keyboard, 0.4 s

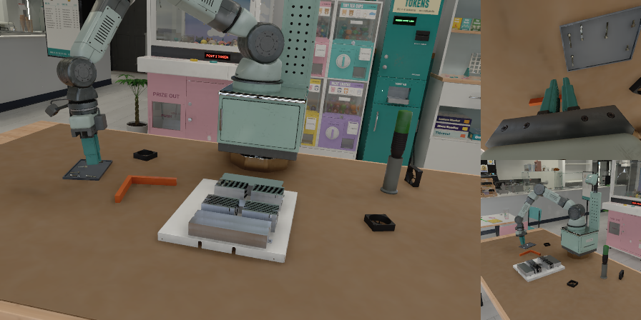R -360 358 961, 13 99 0, -4 0 100, 11. Camera 428, 2 33 94, 100 -7 0

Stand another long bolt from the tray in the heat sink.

> a47 f23 w41 q1
